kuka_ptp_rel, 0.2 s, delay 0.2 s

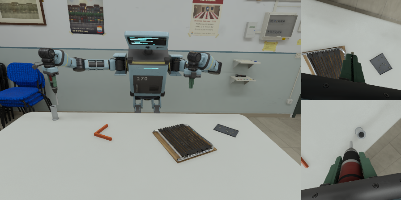R joints 117 75 -60 65 -103 115 23, 443 -661 283, 0 1 -100, -59 -80 -1, 37. L joints 122 60 -70 115 -79 110 -123, 438 298 276, 0 0 -100, 0 100 0, 2. Torso joints 385. Base. Camera 1607 -37 654, -92 4 -38, 3 100 2

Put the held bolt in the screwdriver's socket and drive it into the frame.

R: PTP_REL {A1 0.00, A2 0.02, A3 0.01, A4 0.06, A5 0.02, A6 0.02, A7 0.04}
R: GRIP(26.9)
L: GRIP(0.0)
SET_base({forward 14.2, left 27.3, turn_left -0.09})
